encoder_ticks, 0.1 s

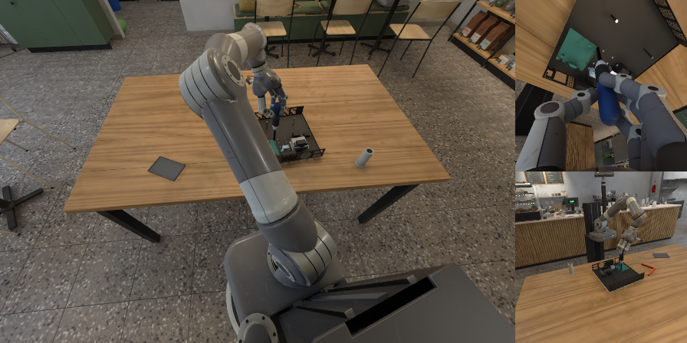R joints -21 48 -53 79 -11 93 10, 610 -192 207, -26 -26 -93, 42 -90 13, 25, tips 0 -16 174, 30 5 173, 0 33 180, -30 8 175. Torso joints 685. Base. Head -22 57. Camera 5 131 781, 51 -20 -84, -37 -93 0
1810,2593,1439,2943,1924,3103,2157,25,0,-16,174,30,5,173,0,33,180,-30,8,175,685,0,0,2048,1798,2695

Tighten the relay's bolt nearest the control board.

1811,2592,1440,2941,1922,3107,2155,10,0,2,166,30,5,173,0,-2,167,-30,10,176,685,0,0,2048,1799,2696
